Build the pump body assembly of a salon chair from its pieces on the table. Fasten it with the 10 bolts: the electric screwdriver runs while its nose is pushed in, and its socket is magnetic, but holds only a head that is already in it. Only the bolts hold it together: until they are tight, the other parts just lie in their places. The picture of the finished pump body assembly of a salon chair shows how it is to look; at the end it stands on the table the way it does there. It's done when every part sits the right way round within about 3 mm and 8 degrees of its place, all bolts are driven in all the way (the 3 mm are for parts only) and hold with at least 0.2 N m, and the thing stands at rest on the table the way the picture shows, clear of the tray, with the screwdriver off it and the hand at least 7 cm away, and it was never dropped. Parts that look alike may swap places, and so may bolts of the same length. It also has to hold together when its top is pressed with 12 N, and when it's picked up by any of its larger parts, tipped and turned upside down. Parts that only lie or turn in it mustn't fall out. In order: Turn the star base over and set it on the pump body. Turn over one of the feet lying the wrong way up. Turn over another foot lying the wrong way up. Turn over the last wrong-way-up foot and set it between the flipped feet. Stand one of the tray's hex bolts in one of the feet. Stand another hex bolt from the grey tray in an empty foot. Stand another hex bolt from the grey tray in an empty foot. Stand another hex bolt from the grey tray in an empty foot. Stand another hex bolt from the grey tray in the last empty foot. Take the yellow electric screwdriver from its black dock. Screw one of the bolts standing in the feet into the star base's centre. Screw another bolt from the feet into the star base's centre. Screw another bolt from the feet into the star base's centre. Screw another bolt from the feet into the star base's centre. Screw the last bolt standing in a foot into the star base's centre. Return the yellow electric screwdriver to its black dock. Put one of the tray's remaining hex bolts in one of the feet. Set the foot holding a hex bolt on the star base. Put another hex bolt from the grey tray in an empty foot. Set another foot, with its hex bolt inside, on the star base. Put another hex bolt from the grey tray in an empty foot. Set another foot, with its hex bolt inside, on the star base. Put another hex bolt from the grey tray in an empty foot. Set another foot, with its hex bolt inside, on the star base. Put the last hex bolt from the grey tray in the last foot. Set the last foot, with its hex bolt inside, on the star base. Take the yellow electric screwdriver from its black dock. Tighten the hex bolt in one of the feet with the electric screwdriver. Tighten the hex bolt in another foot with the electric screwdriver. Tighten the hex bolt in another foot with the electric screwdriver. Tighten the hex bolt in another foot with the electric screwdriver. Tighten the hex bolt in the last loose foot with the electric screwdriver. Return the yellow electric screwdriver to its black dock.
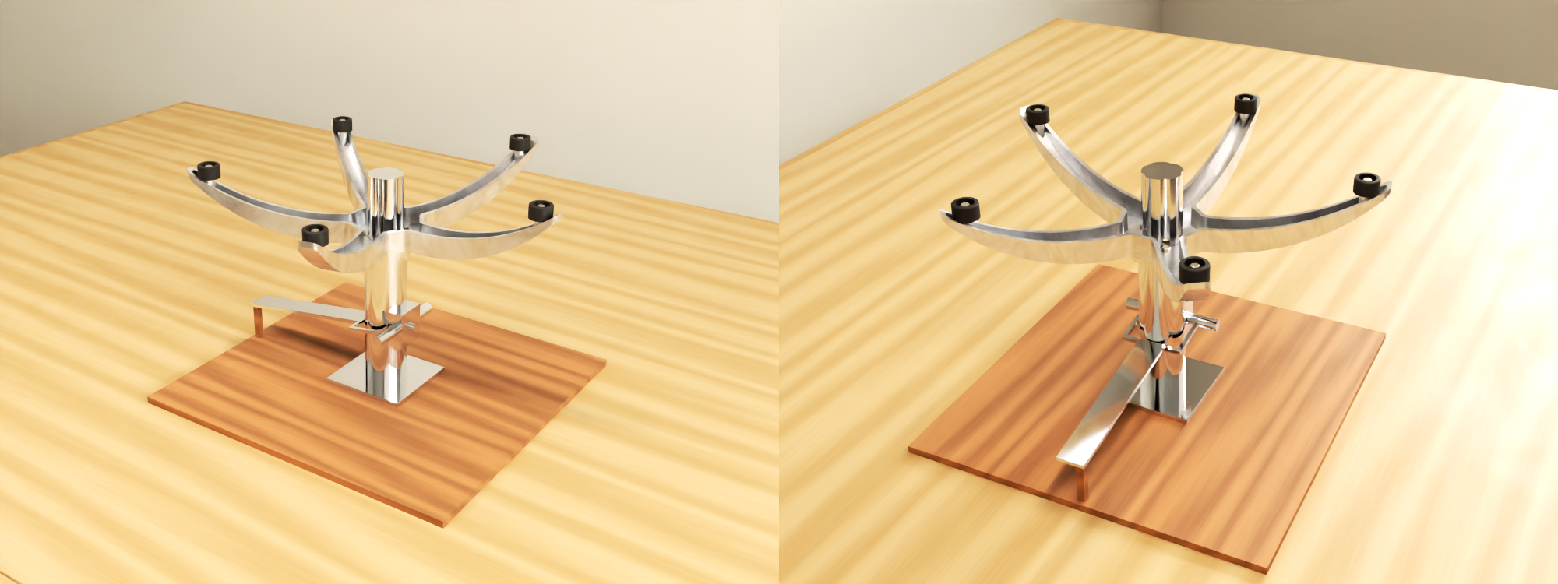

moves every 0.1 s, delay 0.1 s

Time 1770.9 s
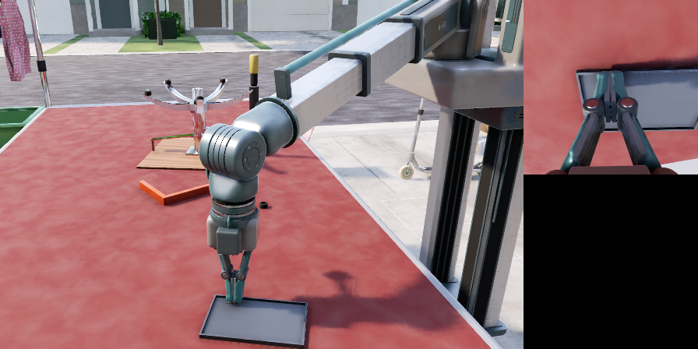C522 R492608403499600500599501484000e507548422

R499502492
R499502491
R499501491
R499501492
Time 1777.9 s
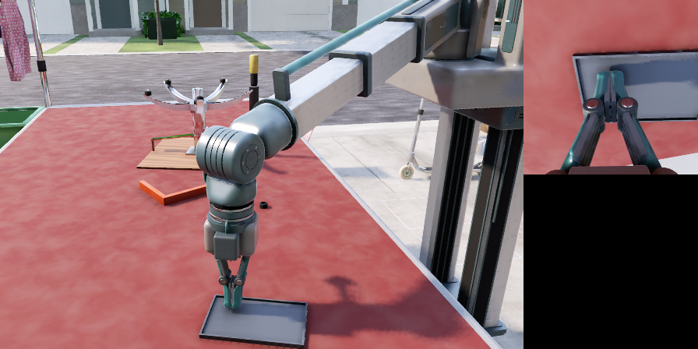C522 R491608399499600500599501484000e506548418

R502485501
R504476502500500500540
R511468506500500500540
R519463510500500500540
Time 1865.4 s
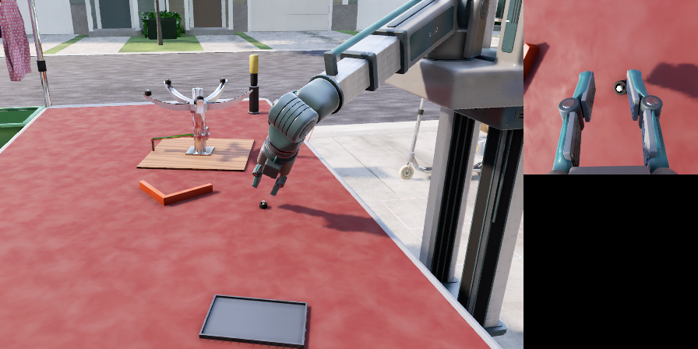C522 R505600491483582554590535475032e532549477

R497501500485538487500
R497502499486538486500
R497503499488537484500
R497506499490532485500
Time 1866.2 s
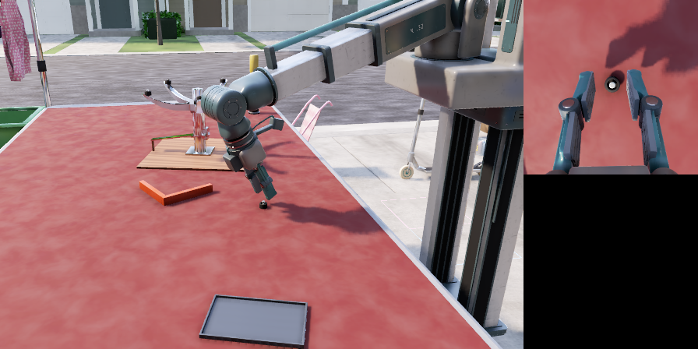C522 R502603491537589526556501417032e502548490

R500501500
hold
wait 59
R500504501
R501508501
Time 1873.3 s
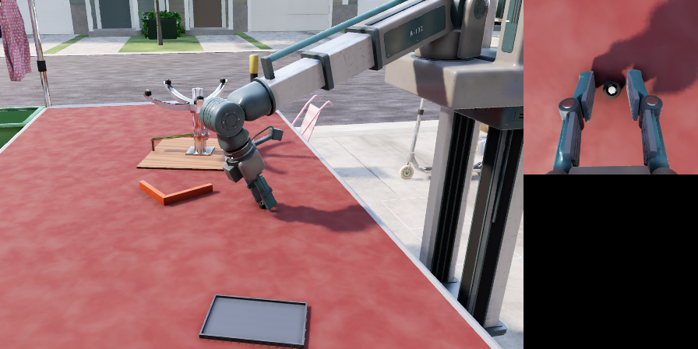C522 R503609491537589526555501417032e501553490

R500500500500500500481
hold
hold
hold
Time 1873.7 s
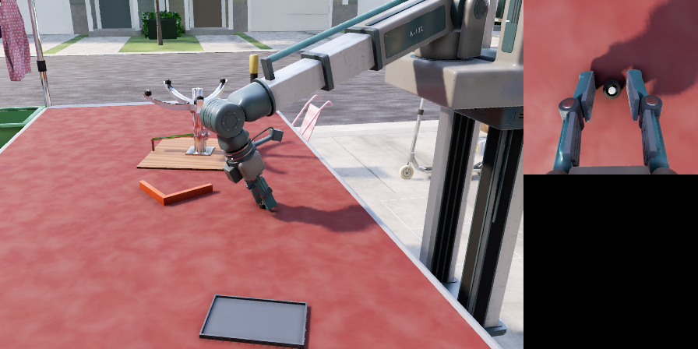C522 R503609491537589526555501417029e501553490

hold
hold
hold
R500500500500500500495
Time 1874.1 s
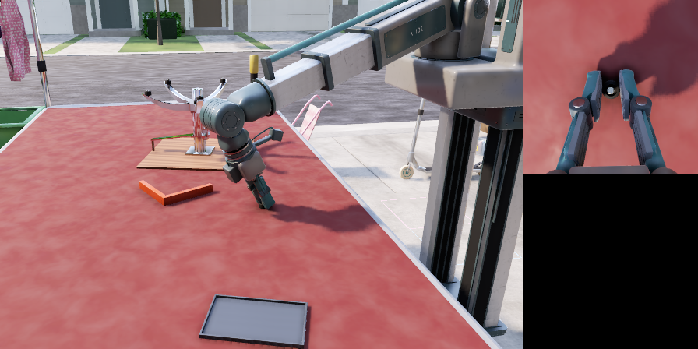C522 R503609491537589526555501417018e501553490

hold
hold
hold
hold
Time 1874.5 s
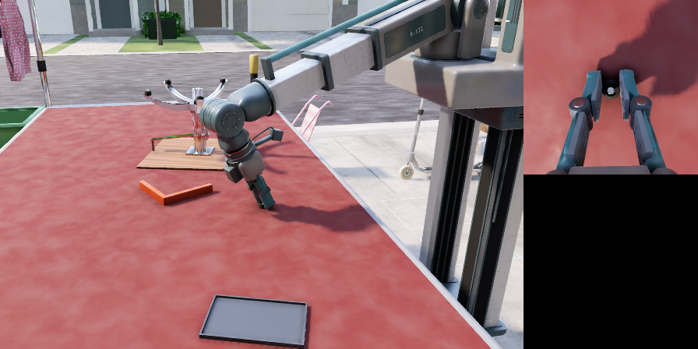C522 R503609491537589526555501417018e501553490

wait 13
R500499501
R500497501
R500492501
R500486500
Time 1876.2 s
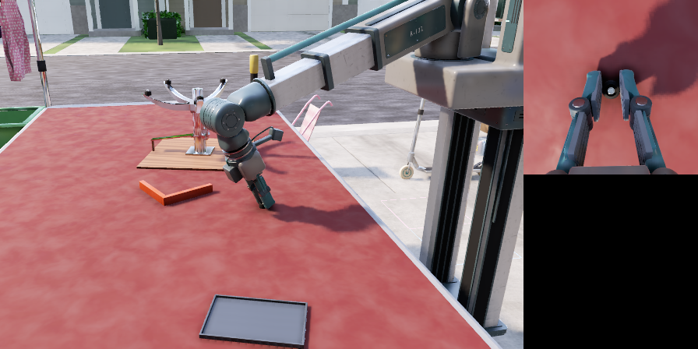C522 R503609491537589526555501417018e501553490

R500481500
R500477500
R501480500
R501487500
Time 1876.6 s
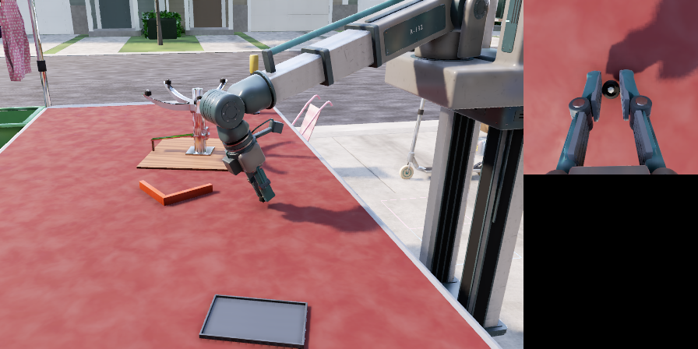C522 R503603491537589526555501417018e502547491

hold
hold
hold
hold
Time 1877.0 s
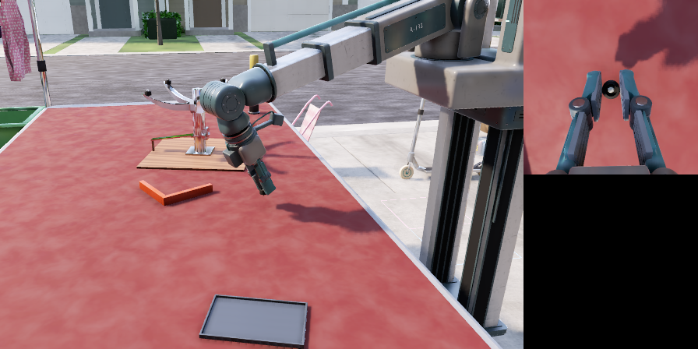C522 R503601491537589526555501417018e502545491

hold
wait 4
B500504500
B500514500
R500500499 B500529500
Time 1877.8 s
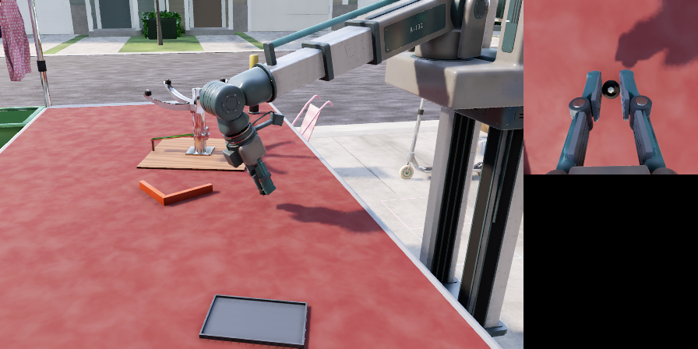C522 R503600491537589525555501417018e502545490

B500543500
B501554500
B501560501
B501563501
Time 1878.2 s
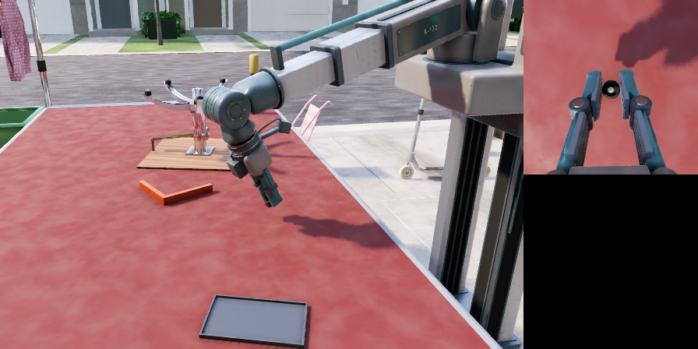C522 R506600472537589526555501417018e505545475

B501562501
B501558500
B501550500
B501538500
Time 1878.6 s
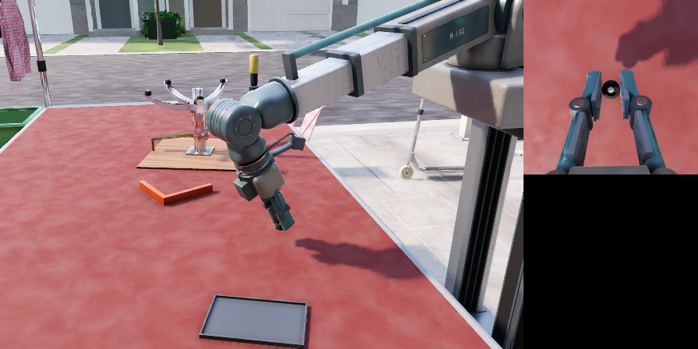C522 R512601444537589526555501417018e511545444

B500524500
B500510500
hold
hold
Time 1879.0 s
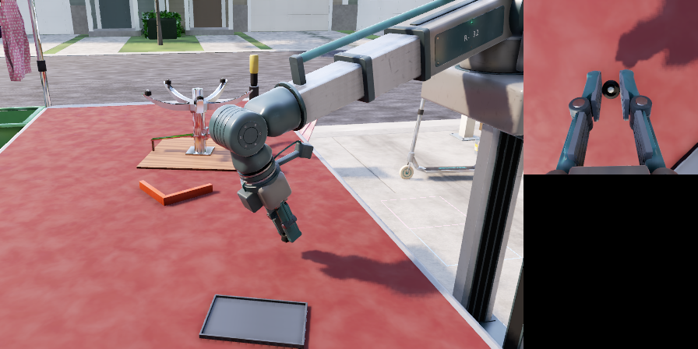C522 R513601438537589526555501417018e512545438

hold
hold
hold
hold
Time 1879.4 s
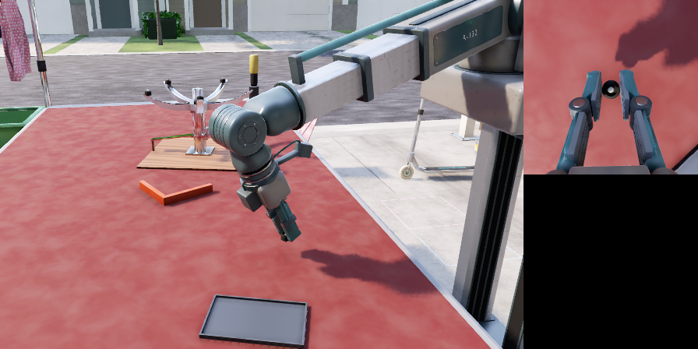C522 R513601439537589526555501417018e512545438

hold
hold
hold
hold
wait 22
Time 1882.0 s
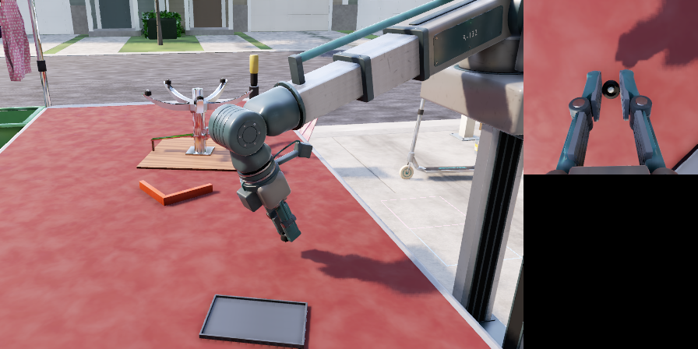C522 R513601439537589526555501417018e512545438

hold
hold
hold
hold
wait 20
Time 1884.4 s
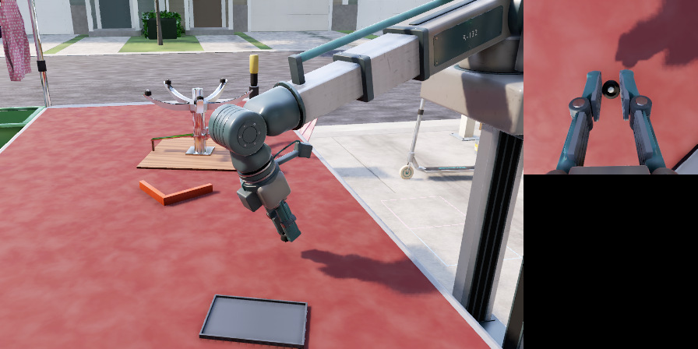C522 R513601439537589526555501417018e512545438

R500499500
R499492503501501501500
R498483508501503502500
R496475520503509505500
R494471534505515508500
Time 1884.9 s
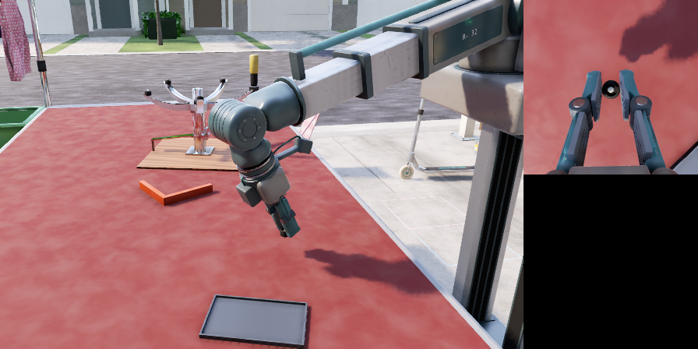C522 R513598440537589526554502416018e512544439

R493470545508522512500
R492470551509526515500
R492472552510530517500
R492474552510533518500
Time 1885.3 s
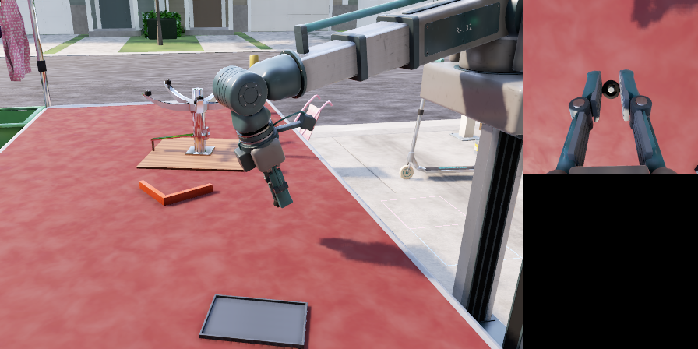C522 R510587455530592524527516405018e515532454

R492477550509535519500
R492479549508536519500
R492480548507537519500
R492481547506538519500
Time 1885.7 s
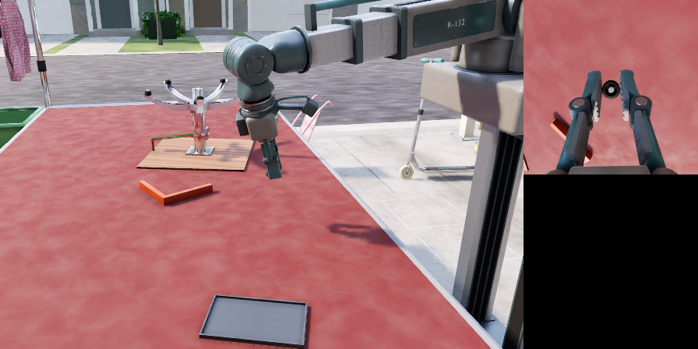C522 R507580471520595523485526405018e519524469

R492481546505539519500
R492482545504540519500
R492483544502540519500
R492484543501540519500
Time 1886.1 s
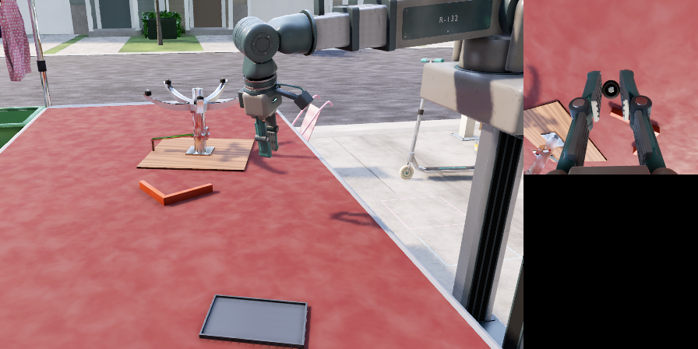C522 R504574485509598520441522422018e523518482

R493485544500541519500
R492487545499541518500
R492489546497541518500
R491489546496541517500
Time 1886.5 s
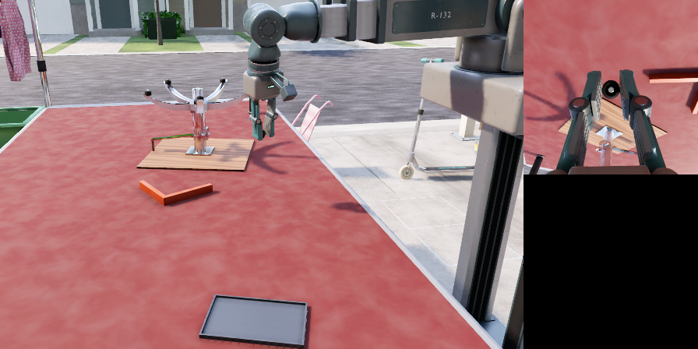C522 R501570500498598517410505457018e527514496

R491490546495541517500
R491491545494542516500
R491491546493542516500
R491491546492541515500
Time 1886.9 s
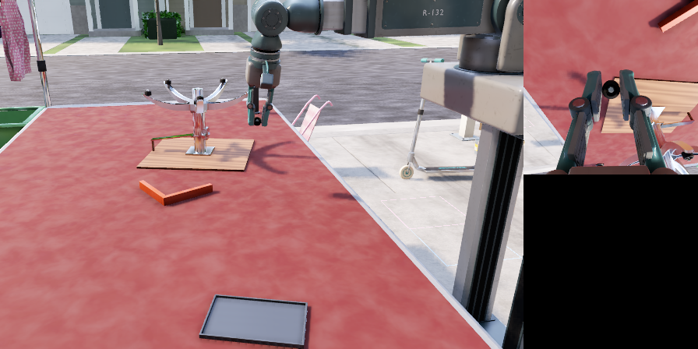C522 R498567514487598514401487501018e530512509

R491490547491541515500
R491491547490541515500
R491491548489541514500
R491491549488541514500
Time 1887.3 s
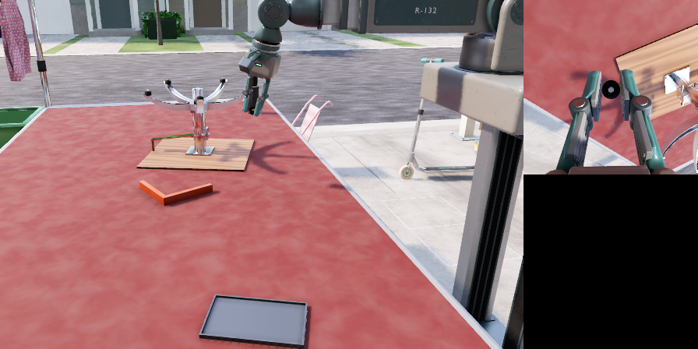C522 R495564529477597511415475546018e533510523

R491490550487540513500
R491490551487539513500
R491490552486539512500
R491490552485538512500
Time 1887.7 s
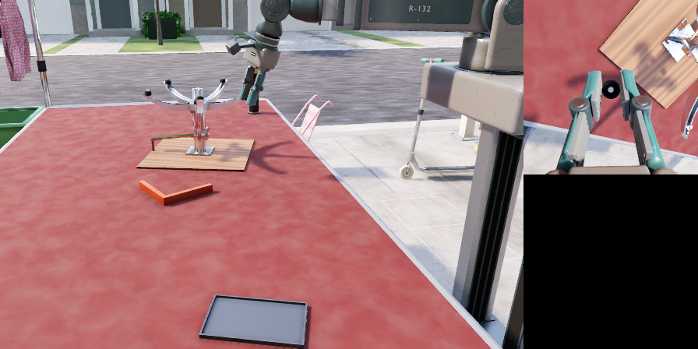C522 R493561543469595508442474578018e534509533

R491491554485537511500
R490491556485536510500
R489492557486533509500
R489492556486530509500
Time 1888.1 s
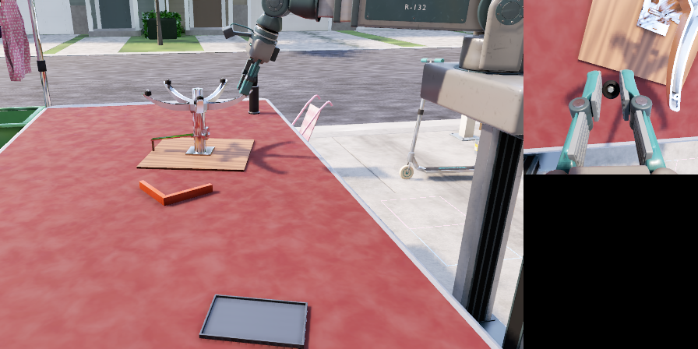C522 R489558563460592506486487598018e535507552

R490493553488525508500
R491495548491520506500
R493500538494514504500
R496505527496509502500
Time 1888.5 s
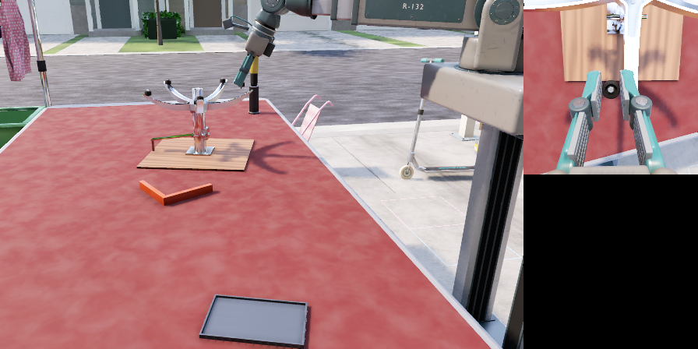C522 R486556577456589506509498600018e534507562

R499506517498505501500
R500504508
hold
hold
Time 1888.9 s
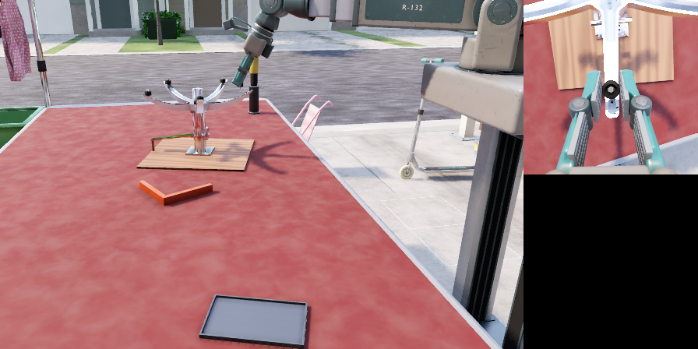C522 R486557583455589506515501599018e533508568

hold
hold
hold
hold
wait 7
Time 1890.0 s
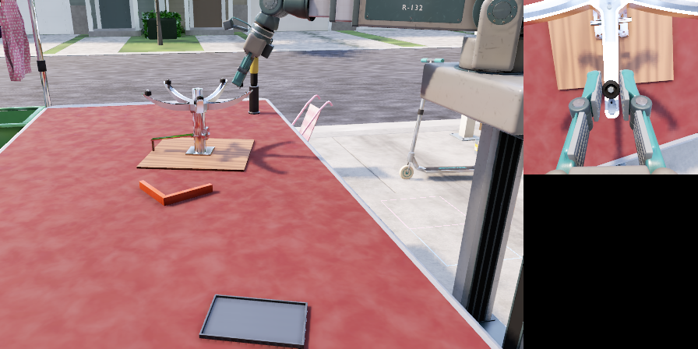C522 R486557583455589506515501599018e533508568

hold
hold
hold
hold
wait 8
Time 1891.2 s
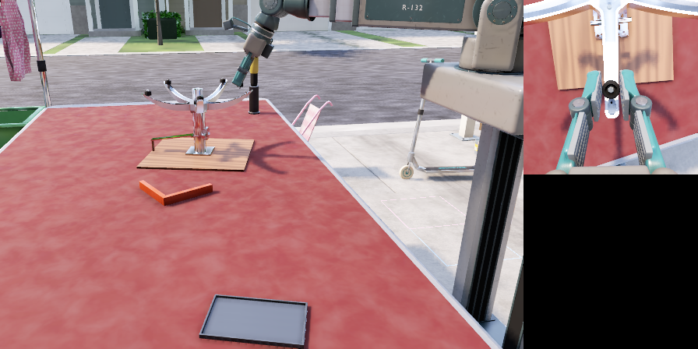C522 R486557583455589506515501599018e533508568

hold
hold
hold
hold
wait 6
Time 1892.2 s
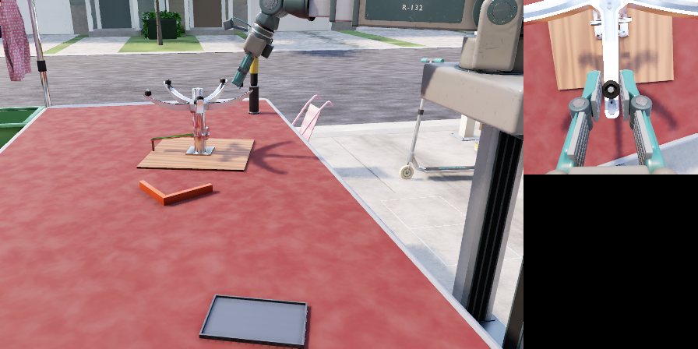C522 R486557583455589506515501599018e533508568

hold
hold
hold
hold
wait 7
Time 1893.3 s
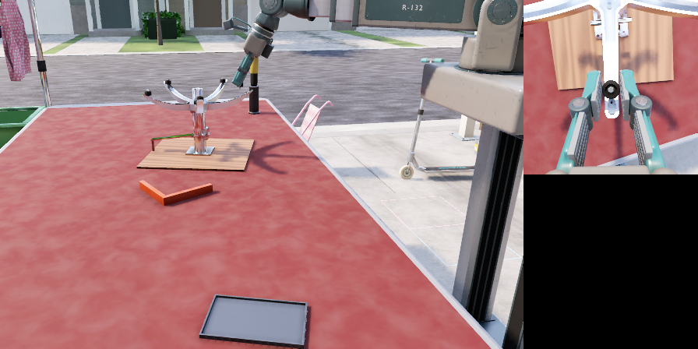C522 R486557583455589506515501599018e533508568

hold
hold
hold
hold
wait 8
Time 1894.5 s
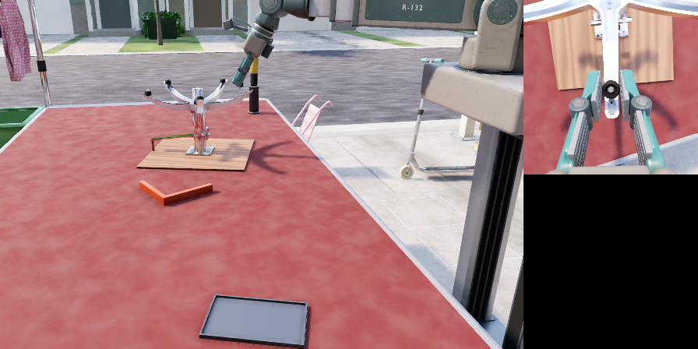C522 R486557583455589506515501599018e533508568

hold
hold
hold
hold
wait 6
